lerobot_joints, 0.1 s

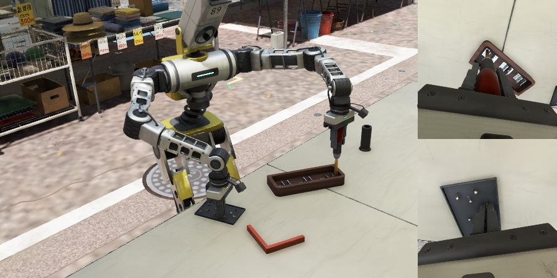R joints 82 32 -105 76 -92 70 9, 515 -184 15, 0 0 -100, 60 -80 0, 2. L joints 97 38 -101 66 -83 87 37, 559 278 164, 0 0 -100, 16 -99 0, 35. Torso joints 370. Base. Camera 1668 -807 930, -80 41 -43, 48 87 -6
{"right_j1.pos": 82.0, "right_j2.pos": 31.7, "right_j3.pos": -104.6, "right_j4.pos": 75.5, "right_j5.pos": -91.9, "right_j6.pos": 70.3, "right_j7.pos": 8.7, "right_grip.pos": 2, "left_j1.pos": 96.9, "left_j2.pos": 38.2, "left_j3.pos": -100.9, "left_j4.pos": 66.4, "left_j5.pos": -82.7, "left_j6.pos": 86.5, "left_j7.pos": 36.8, "left_grip.pos": 31, "t1.pos": 369.6, "forward.pos": 0.0, "left.pos": 0.0, "turn_left.pos": 0.0}

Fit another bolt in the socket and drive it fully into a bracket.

{"right_j1.pos": 82.4, "right_j2.pos": 32.0, "right_j3.pos": -104.5, "right_j4.pos": 75.9, "right_j5.pos": -91.8, "right_j6.pos": 70.7, "right_j7.pos": 8.8, "right_grip.pos": 4, "left_j1.pos": 96.7, "left_j2.pos": 38.2, "left_j3.pos": -101.0, "left_j4.pos": 66.3, "left_j5.pos": -82.7, "left_j6.pos": 86.5, "left_j7.pos": 36.8, "left_grip.pos": 22, "t1.pos": 369.5, "forward.pos": 0.0, "left.pos": 0.0, "turn_left.pos": 0.0}
